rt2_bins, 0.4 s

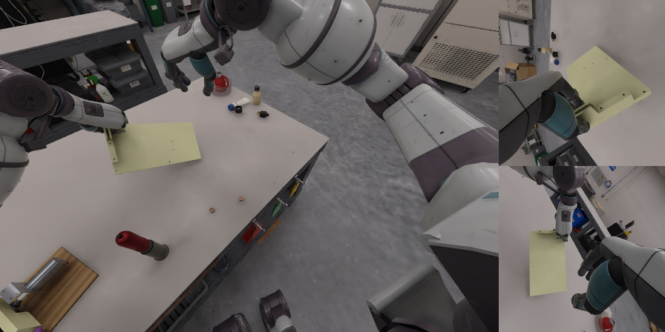R 664 -73 365, 33 -5 -94, 59 79 16, 41, tips 21 28 153, 30 88 154, 6 89 154. L 778 225 233, 60 37 -71, -16 92 36, 7, tips 22 -43 153, 30 -70 154, 6 -71 155. Base. Head -24 54. Camera 210 -30 600, 54 -24 -81, -41 -91 0

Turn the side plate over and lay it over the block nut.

0 137 156 131 113 108 200 165 128 128 128 128 128 128 128 128 128 141 106 146 144 100 76 255 128 128 128 128 128 128 128 128 128 128 128 128 128 128
